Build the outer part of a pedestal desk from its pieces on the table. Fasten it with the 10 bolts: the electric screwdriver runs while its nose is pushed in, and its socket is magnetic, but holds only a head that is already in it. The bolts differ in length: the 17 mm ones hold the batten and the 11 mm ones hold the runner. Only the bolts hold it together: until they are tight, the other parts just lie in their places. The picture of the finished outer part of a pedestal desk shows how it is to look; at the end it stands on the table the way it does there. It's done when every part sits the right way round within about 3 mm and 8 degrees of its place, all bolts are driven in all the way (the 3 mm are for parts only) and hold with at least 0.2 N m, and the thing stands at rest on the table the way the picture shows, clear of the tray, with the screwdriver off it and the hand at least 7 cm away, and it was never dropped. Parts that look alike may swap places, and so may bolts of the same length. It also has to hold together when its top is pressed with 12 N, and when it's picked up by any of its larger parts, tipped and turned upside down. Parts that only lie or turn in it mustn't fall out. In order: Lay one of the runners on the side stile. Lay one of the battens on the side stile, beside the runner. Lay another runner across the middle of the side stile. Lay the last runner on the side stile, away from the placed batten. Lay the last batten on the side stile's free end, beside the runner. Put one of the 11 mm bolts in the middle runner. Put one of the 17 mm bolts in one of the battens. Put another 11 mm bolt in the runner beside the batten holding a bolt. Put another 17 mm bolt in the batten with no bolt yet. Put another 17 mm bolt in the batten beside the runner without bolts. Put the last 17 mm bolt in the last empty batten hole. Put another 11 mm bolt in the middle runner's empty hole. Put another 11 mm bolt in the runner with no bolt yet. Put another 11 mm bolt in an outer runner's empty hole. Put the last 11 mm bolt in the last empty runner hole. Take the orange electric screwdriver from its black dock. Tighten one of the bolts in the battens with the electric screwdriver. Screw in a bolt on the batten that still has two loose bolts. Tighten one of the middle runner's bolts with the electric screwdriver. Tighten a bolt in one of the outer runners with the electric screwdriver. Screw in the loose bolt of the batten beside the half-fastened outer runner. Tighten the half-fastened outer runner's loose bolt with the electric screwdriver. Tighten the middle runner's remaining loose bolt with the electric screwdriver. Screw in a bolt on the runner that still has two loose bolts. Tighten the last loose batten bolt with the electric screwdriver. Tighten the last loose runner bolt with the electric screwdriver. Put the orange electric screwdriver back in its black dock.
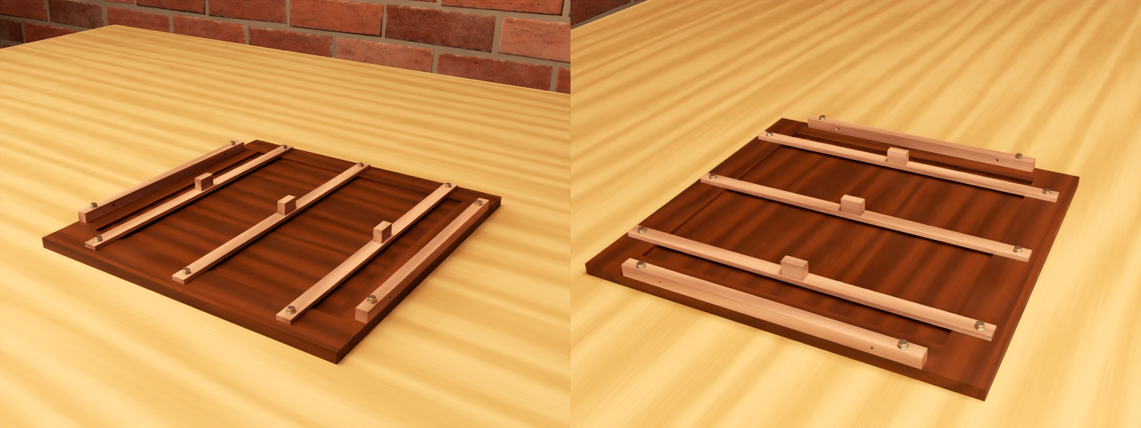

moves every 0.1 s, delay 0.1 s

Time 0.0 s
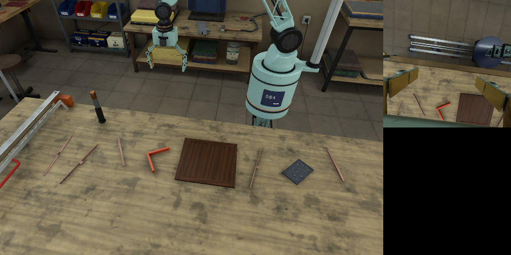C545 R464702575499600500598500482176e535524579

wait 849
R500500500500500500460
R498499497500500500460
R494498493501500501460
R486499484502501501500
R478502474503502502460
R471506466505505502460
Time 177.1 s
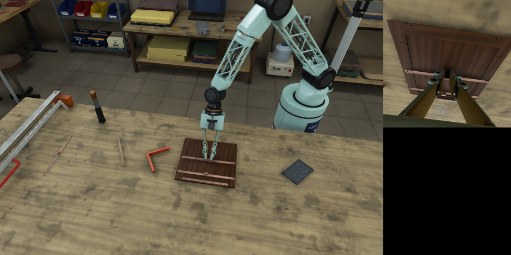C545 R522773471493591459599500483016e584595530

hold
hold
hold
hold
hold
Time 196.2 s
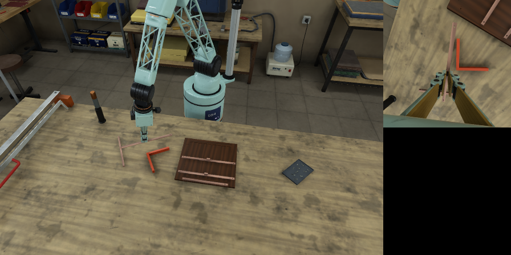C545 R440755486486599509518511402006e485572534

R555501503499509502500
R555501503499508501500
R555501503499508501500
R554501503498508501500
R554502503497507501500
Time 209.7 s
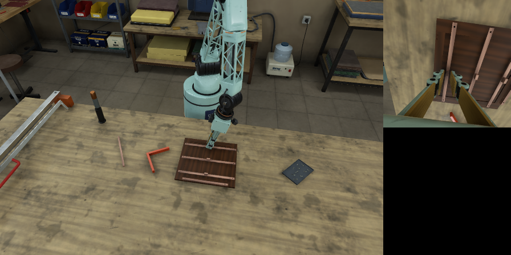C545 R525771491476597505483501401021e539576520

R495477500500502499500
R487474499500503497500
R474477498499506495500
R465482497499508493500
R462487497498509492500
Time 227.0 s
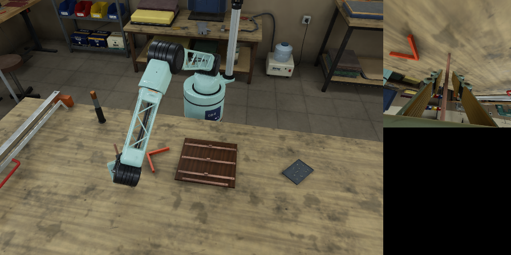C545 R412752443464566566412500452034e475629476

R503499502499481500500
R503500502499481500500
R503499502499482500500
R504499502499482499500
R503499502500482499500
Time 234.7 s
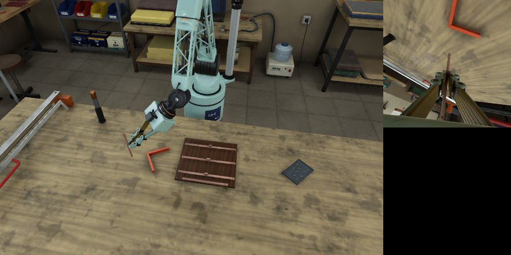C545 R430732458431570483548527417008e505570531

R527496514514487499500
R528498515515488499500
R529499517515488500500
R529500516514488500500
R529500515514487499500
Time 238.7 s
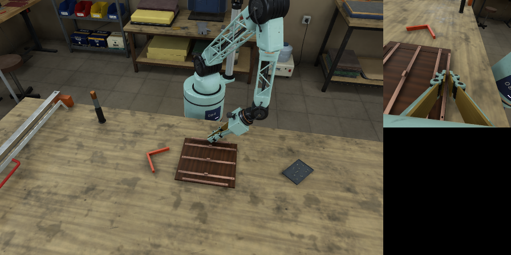C545 R528772501434575511517500599008e574592510

R500500500
hold
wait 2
R500500500500499500500
hold
hold
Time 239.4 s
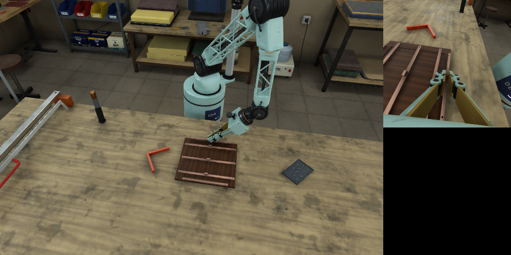C545 R528772501434575511516500599008e574592510

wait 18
R500501501
R501502501
R501503501
R500503501
R500505500
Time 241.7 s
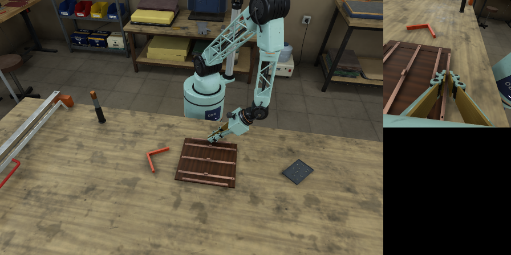C545 R529772502434575511516500599008e575592509

R500505500
hold
R500503500
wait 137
R500502500
R500500500
R500499500499500500514
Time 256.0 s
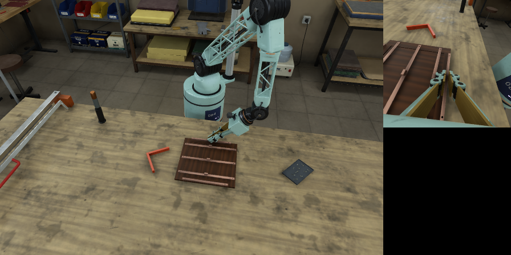C545 R529772502434574511516500599008e575593509

hold
hold
hold
hold
hold
R500497501
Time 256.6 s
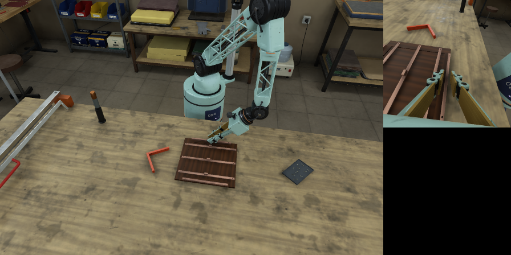C545 R529772502434575510516501599022e575592509

R500492501
R503483499499501499492
R508474495497502498500
R516471493493505497500
R524477489489508496500
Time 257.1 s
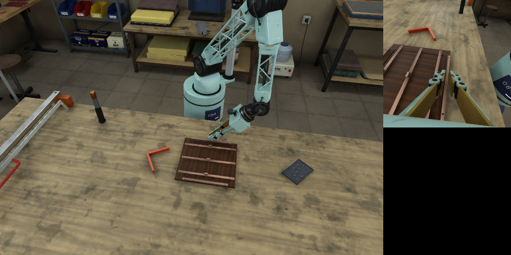C545 R530765501435576509517503598014e572586516

R528484487486510495500
R527490487485510494500
R527493487485510494500
R527494486485510494500
R528495486485510493500
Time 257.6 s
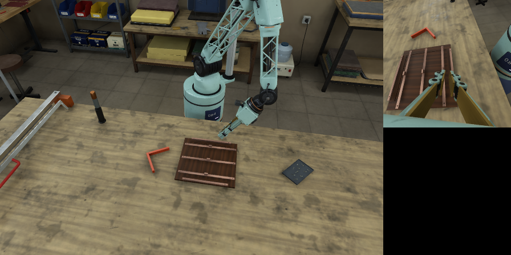C545 R545756494444583498537526589014e570575532

R529496487485510493500
R529497487485510493500
R529498486484510493500
R529498486484510493500
R530498486485510493500
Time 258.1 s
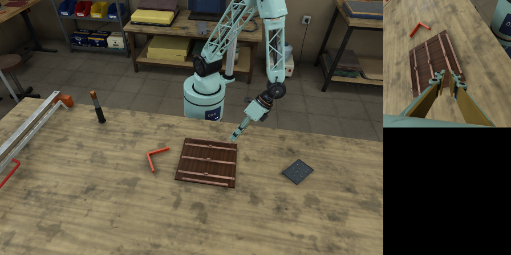C545 R559754487451586486555543572014e573573538

R530498486485509493500
R529498487484509493500
R529498488484509493500
R530498488484509493500
R530499488485510493500
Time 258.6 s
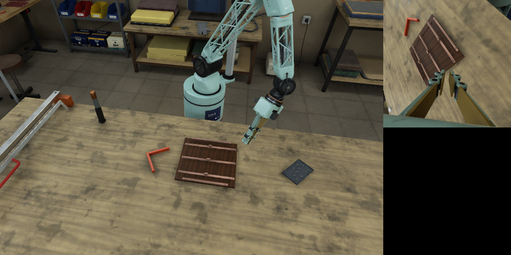C545 R575753480457585470571553546014e579574542

R531501489485510494500
R530502489484509494500
R530501488484509494500
R529501488484509493500
R530501488484509493500
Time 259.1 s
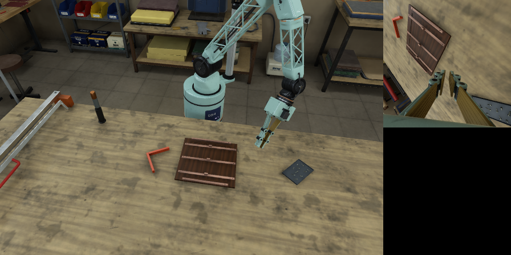C545 R593753473458578453584552513014e594580544

R530501488484509494500
R529503488484509494500
R529504488484509494500
R529504489484509494500
R529505489484509494500
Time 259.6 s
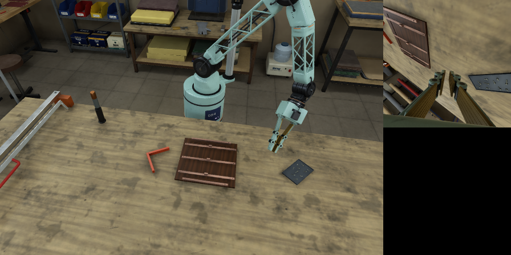C545 R609754467456568441589542482014e610589544

R529505490484509494500
R529505490484509494500
R528506491484509495500
R526508491483509495500
R526511491483509494500
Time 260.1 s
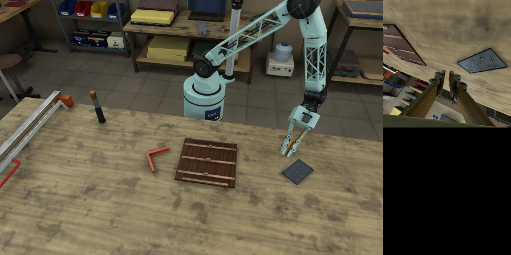C545 R624757461450555432586523456014e628604543

R526515491484509494500
R527522490485508495500
R522526492487506496500
R513526494492503498500
R505520497496500499500
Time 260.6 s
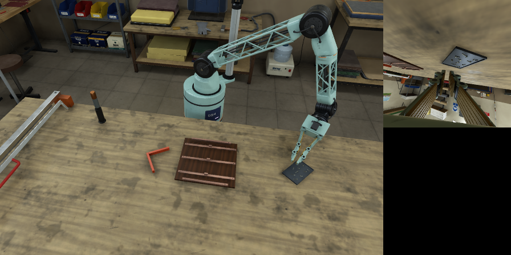C545 R637768457443542429578502438014e644626539

R501514499
R500507500
R500503500500499499500
hold
hold
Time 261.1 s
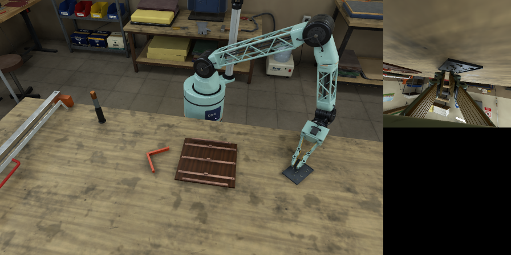C545 R638773456443540428579500438014e646629539

hold
hold
hold
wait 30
R499501501500502500500
R499502501500504500500
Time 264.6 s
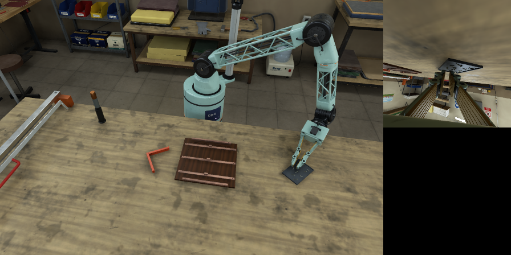C545 R638773457443541428578500438014e646629538

R500504500500504500500
R501505500
R500507500
R500505500
hold
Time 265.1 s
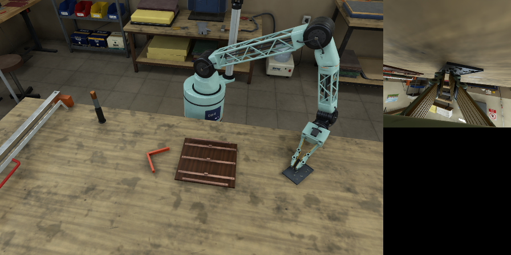C545 R638775456440540431576500435014e648632537

R500501501500500500494
hold
R500500500
hold
R500500500501500500497
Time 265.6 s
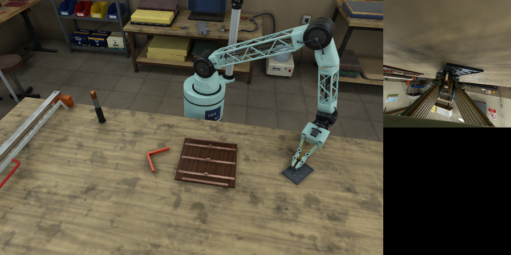C545 R638775457440540430576500435007e648633537

hold
R500500500500500500500
hold
hold
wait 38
R500498500
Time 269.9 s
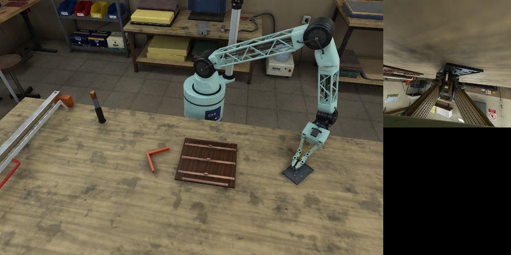C545 R638775457440541431576500435006e648632537

R499492500
R499484499501500500500
R497474496505500501500
R494469492511500502500
R490473488515500503500
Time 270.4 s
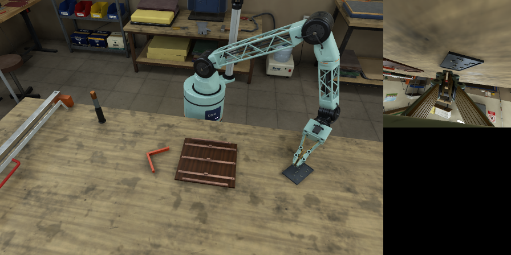C545 R636765455440545433576506436006e641622538

R487480486518499504500
R485486486518498505500
R483489487518497504500
R481492488518496504500
R480492490518496503500
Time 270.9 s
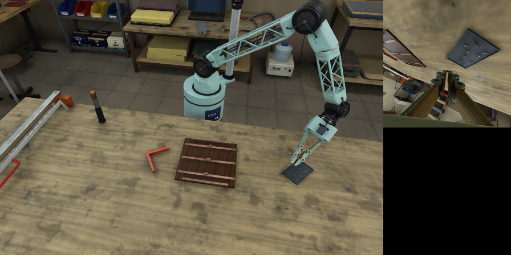C545 R629758449439558447577530445006e628612533

R480493491518495502500
R478494492518494501500
R477497493518494501500
R477498495517493501500
R476498496517492500500
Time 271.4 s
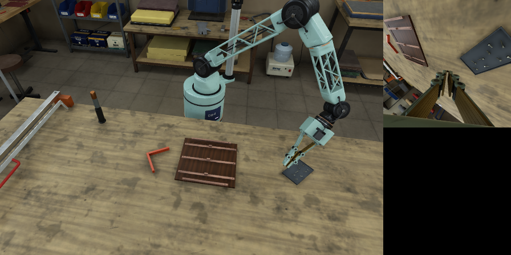C545 R616756444442573463581550470006e611602525

R475497497517492499500
R476499497517492499500
R476500499517491498500
R475499500516490497500
R474499501515490497500
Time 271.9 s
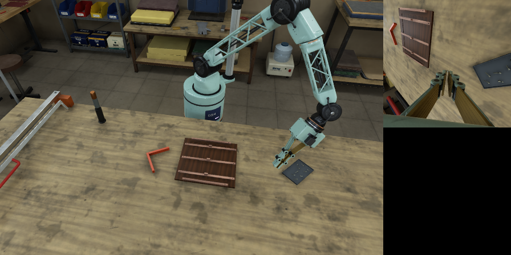C545 R603755443449583478585553501006e597595520

R475501501515489497500
R475501503515489496500
R474501504515489495500
R474501505514488494500
R474502506513487494500
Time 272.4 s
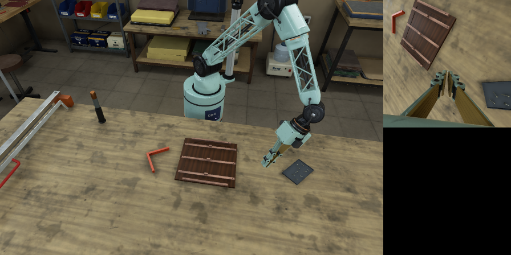C545 R591755445458590489585543529006e585591518

R474502507512487494500
R474502509512487493500
R475501510511487493500
R475504511510486492500
R476506511509486492500
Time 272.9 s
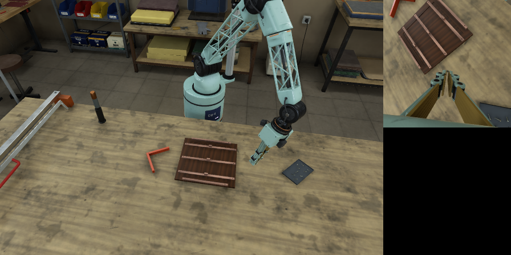C545 R576757450472596501577522561006e567584516

R476506512509486492500
R477507512508485492500
R475509513507485491500
R476512514507486492500
R479519512507488494500
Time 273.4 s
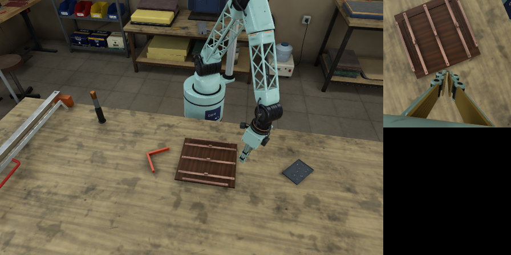C545 R563762457486599508558502581006e554582514

R486522509506492496500
R493518504504496498500
R498511501
R500504500
hold
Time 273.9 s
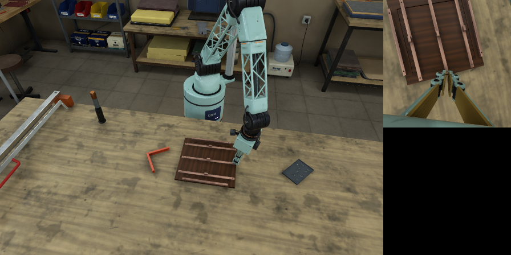C545 R559770459489599513552494585006e551586508

hold
hold
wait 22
R500501499
R501502499
R501504499
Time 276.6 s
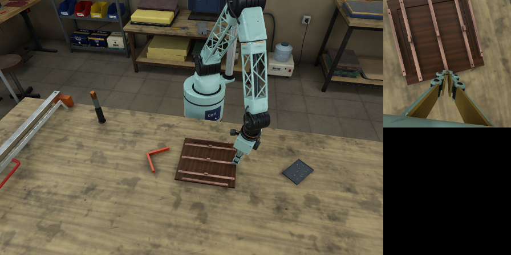C545 R559770459489599513552495585006e551586507

R500505500
R500506500
R500506500
R500507499
R500508500
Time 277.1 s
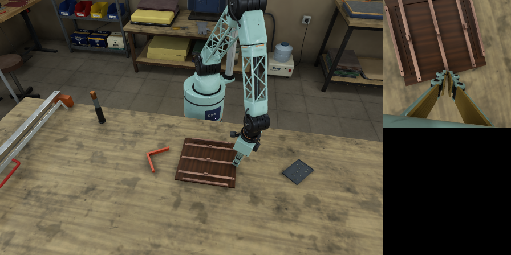C545 R559773459489599513552494585006e552588506

R500508500
R500508500
R500507500
R500505501
R500503501
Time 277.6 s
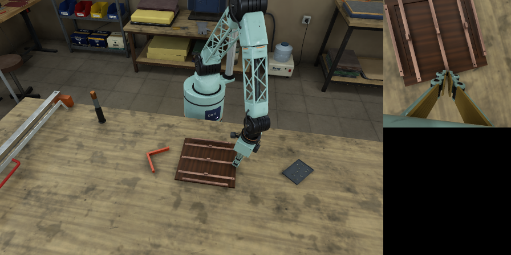C545 R559774458488598513552495585006e553589505

hold
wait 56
R500501501
R500500501500500500508
hold
hold
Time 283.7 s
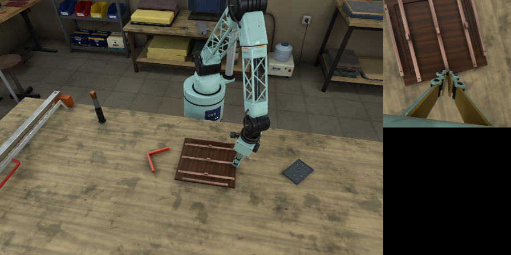C545 R559774459489599513552495585006e552589505

hold
R500499500
R500494499
R501487499
R506477498501498502500
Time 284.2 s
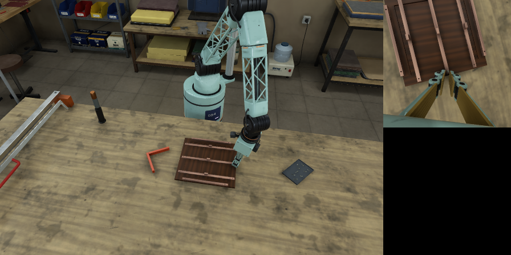C545 R559773459489599513552495585014e552588506

R512471497503494505500
R523474496504490509500
R532481495505488512500
R539486495505487513500
R541490495505486514500
